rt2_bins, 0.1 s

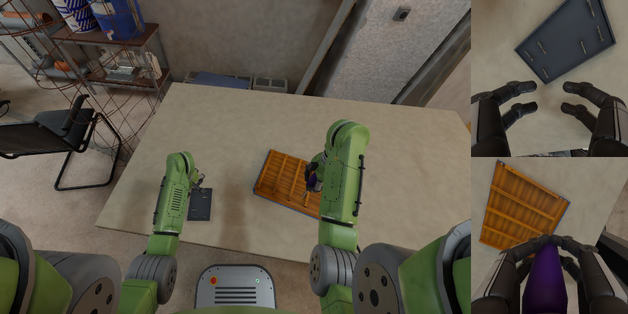R 414 -278 966, -1 0 -100, -100 -8 1, 0, tips 20 -6 143, 18 7 144, -18 12 145, -18 -18 146. L 468 195 816, 15 8 -99, -78 63 -7, 36, tips 18 26 130, 18 -26 130, -18 -26 131, -18 26 131. Base. Head 0 56. Camera 103 -1 1595, 56 0 -83, 0 -100 0

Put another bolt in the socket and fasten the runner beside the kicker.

0 127 123 127 128 128 128 254 128 128 128 128 128 128 128 128 128 128 128 128 127 130 126 124 134 157 183 128 128 128 128 128 128 128 128 128 128 128 128 128 128 128 128 128
